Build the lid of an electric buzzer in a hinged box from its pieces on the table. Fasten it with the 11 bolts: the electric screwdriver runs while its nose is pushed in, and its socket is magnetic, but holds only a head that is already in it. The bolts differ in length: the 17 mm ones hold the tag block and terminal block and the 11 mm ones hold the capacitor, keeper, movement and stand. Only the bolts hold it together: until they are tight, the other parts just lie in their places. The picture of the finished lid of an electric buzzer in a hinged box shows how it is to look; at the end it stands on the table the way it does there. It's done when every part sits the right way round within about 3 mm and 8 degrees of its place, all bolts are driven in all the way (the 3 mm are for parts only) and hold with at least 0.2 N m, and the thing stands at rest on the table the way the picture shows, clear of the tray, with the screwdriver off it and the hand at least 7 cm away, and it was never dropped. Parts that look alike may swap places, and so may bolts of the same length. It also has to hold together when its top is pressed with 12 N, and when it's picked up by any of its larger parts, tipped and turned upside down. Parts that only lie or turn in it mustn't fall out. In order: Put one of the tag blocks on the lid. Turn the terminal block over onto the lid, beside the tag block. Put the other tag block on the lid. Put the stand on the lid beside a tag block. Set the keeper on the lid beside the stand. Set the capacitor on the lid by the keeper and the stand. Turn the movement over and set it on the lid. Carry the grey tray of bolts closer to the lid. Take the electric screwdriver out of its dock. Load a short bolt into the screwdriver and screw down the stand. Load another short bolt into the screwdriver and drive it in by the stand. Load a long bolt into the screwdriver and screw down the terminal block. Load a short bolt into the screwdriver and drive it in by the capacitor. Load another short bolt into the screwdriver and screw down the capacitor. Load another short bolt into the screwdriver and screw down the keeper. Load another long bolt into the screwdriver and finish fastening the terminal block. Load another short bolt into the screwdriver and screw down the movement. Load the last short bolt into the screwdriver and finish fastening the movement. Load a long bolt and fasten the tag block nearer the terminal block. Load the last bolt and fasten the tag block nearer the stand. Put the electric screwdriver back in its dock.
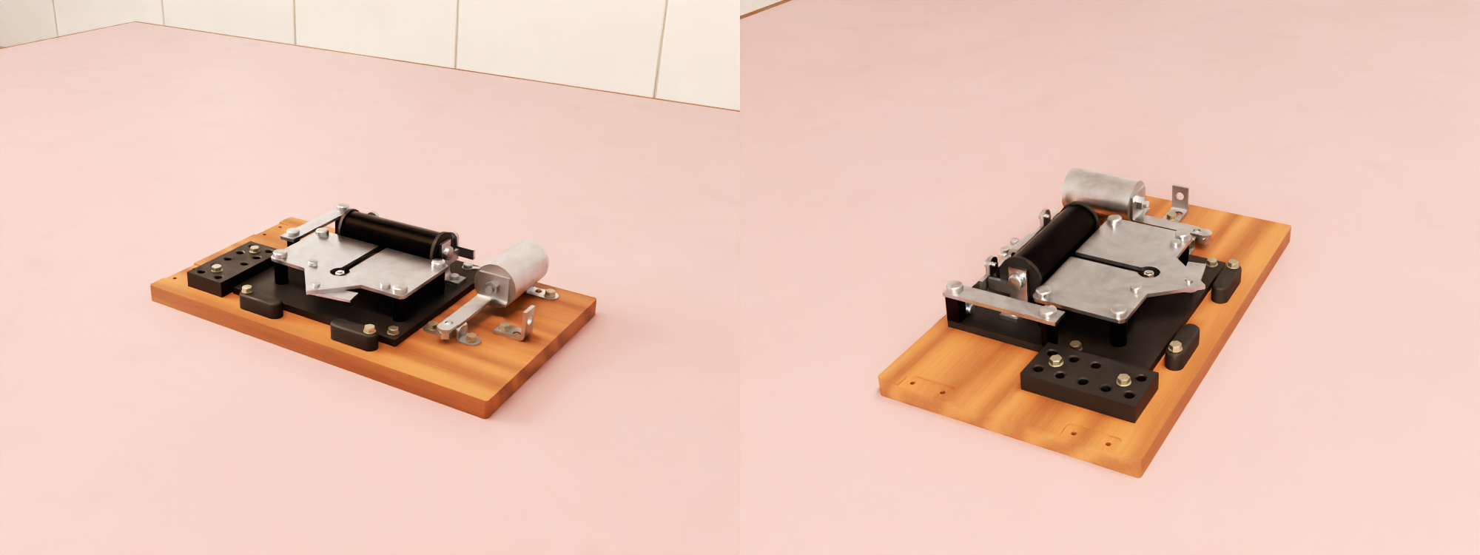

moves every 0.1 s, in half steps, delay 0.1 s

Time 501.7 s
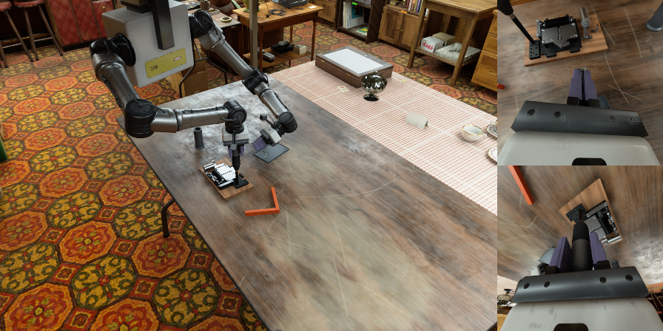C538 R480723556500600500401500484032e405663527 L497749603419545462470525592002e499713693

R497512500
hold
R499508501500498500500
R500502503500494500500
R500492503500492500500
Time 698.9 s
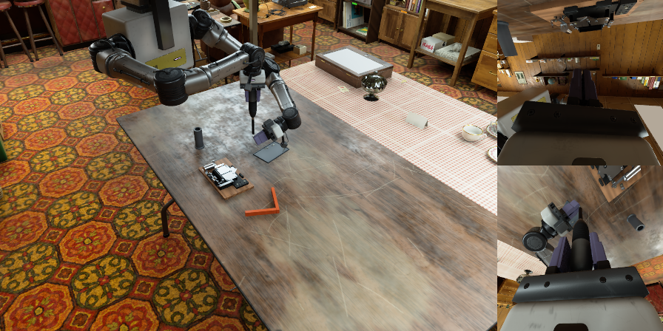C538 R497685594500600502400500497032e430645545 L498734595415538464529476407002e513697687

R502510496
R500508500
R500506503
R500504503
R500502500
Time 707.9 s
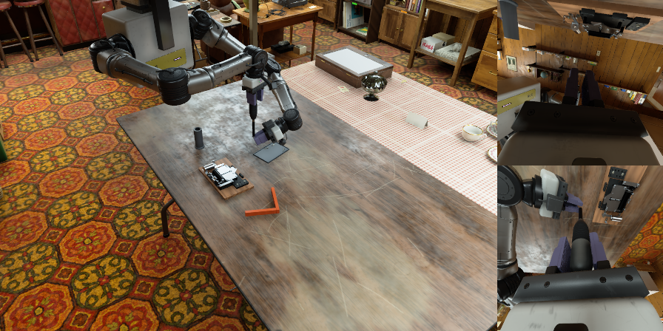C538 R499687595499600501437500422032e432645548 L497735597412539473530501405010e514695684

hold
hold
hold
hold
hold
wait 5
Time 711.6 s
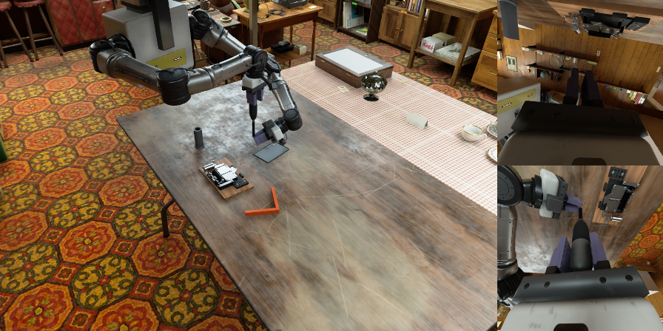C538 R499688595499600501437500422032e432646548 L497734597412539473530501405010e514695684

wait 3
R499486499 L511494503
R493468498 L529486511500500497490
R475480494 L542494530503500486500
R447524487 L541516552509500469500
R426560482e452532449 L530536570514502454500e525464564
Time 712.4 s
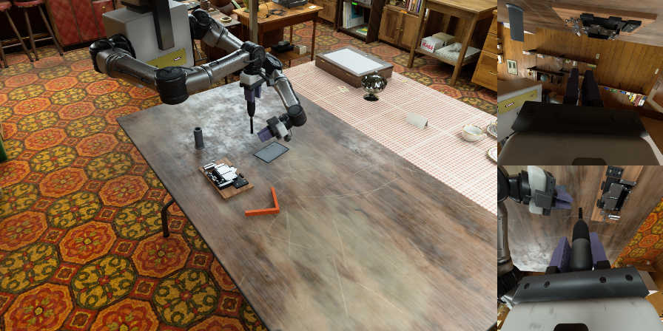C538 R495684594499600501437500422032e431644546 L504733601415545473530500405010e516693686

R421570483 L526544580516502447500
R424568483 L527546582517502445500
R424570483 L526548583517502445500
R435570484 L526550577517502445500
R458568490 L525552573516502450500
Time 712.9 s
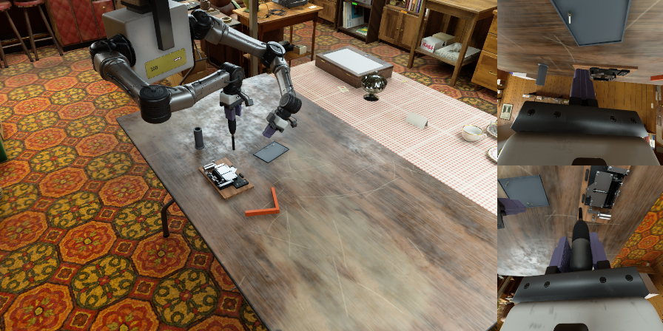C538 R475703590499600501437500422032e417654534 L510745621446582484529500404000e520685704

R479564495 L519554556511502462500e500486530
R493556498 L512554533506502478500
R499542499 L507544513505500490500
R500528500 L501534504
R500516500 L501520501
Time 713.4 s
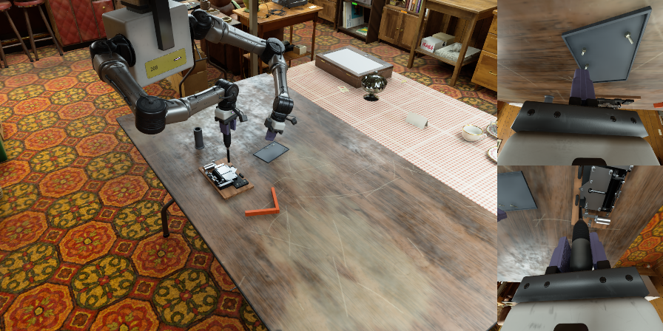C538 R471718589499600501437500422032e412663532 L514759632467594491528501404000e520683710

hold
hold
R500498500
hold
hold
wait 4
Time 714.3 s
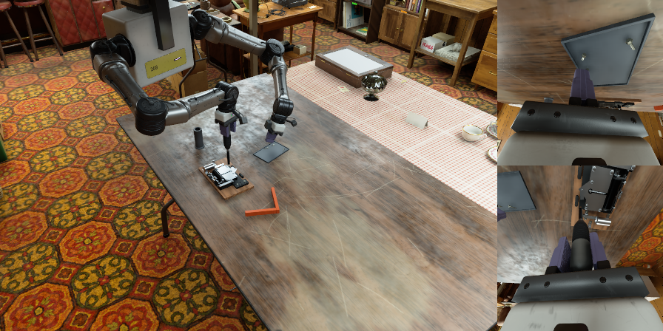C538 R471720589499600501437500422032e412664532 L514760632467594491528501404000e520684710

hold
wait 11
R500502500
R499504499
R499506499
R500504500
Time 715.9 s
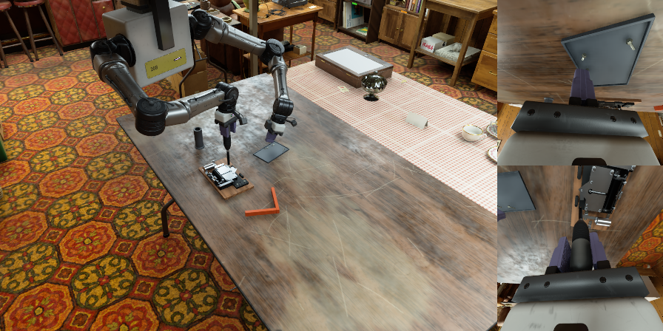C538 R471720589499600501437500422032e412665532 L514760632467594491528501404000e520684710

R499506501
R499508501
R500510500
R500508500
R500498500
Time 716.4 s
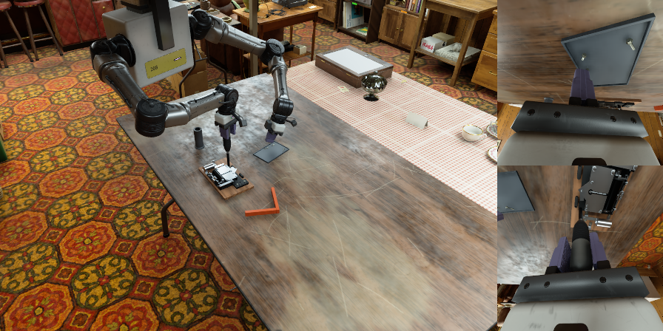C538 R471722589498600501437500422032e412666532 L514760632467594491528501404000e520684710

hold
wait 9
R501498499
R503500497
R504500496
hold
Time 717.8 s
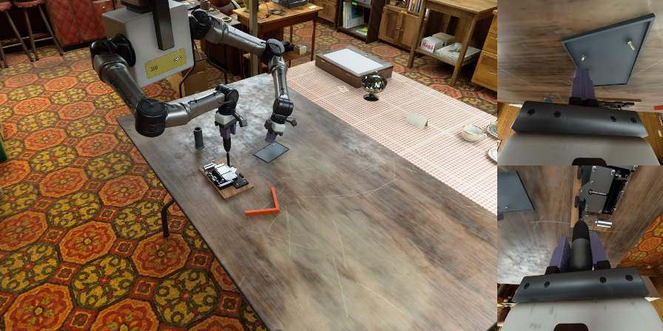C538 R471722589498600501437500422032e412666532 L514760632467594491528501404000e520684710

R500500500
R496500504
R494500505
R496500504
hold
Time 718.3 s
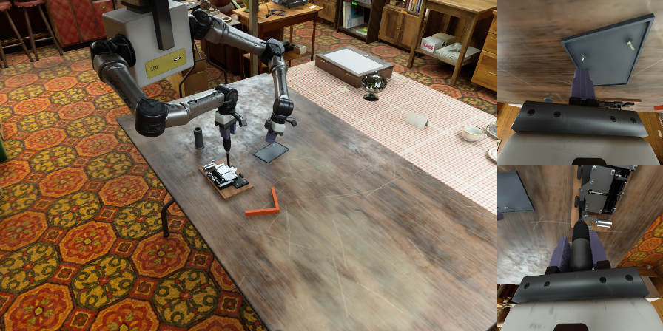C538 R471722589499600501437500422032e412666532 L514760632467594491528501404000e520684710

R504500502
R507500502
hold
R500500500
R496500496
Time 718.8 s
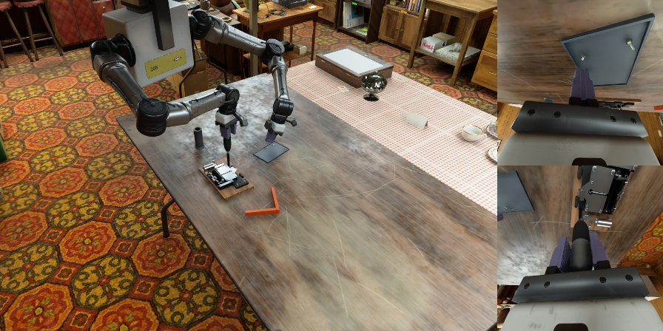C538 R471722589498600500437499422032e413666533 L514760632467594491528501404000e520684710

R493500493
hold
hold
R501500501
R503500503
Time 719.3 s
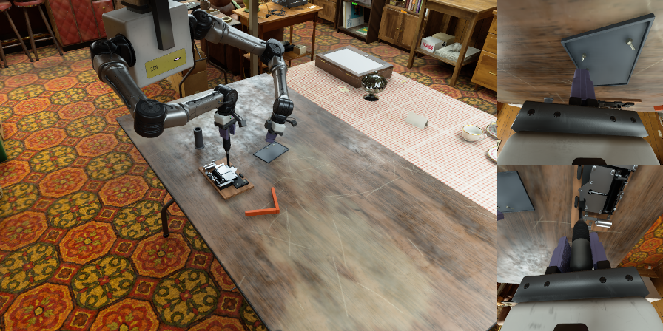C538 R470722588499600502437501422032e411666532 L514760632467594491528501404000e520684710

hold
hold
hold
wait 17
R500506500
R500514500
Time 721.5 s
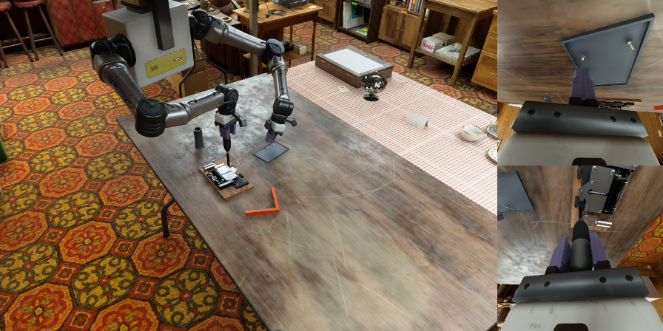C538 R471722589499600501437500422032e412666532 L514760632467594491528501404000e520684710

R500516500
R500512500
hold
hold
hold
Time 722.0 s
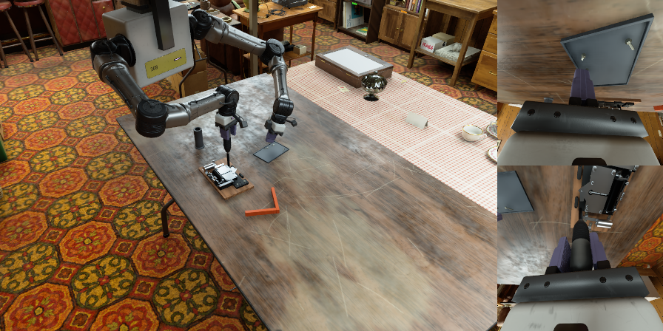C538 R471723589498600501437500422032e412667533 L514760632467594491528501404000e520684710

R499510501
R499512501 L499508501
L500520503
L499524501
L500522500499500499500
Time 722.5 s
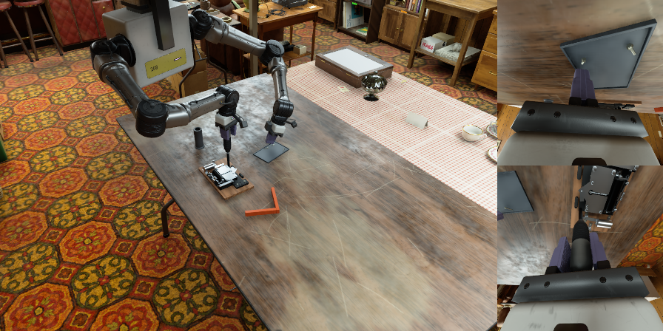C538 R471724589498600501437500422032e412667533 L514763632467594492528501404000e519685709

L507512499
L513504499
L517500498
L517498495500500500514
L511490498500500500510
